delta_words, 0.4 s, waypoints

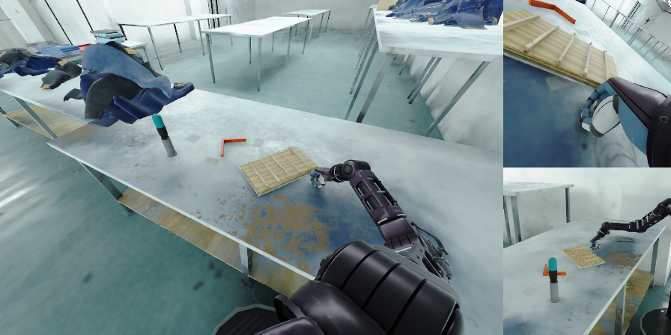R 261 565 470, -22 97 -6, -23 1 97, 0, tips 15 33 90, 16 44 91, 5 37 58, -9 35 51, -18 33 47. Base. Head -34 44. Camera 564, 0 70 71, 100 0 0

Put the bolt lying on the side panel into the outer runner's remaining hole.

R right 2 up 69 near 1 tipaway 0t500501500i500499499m500500501r500500501l500500500 B500500500
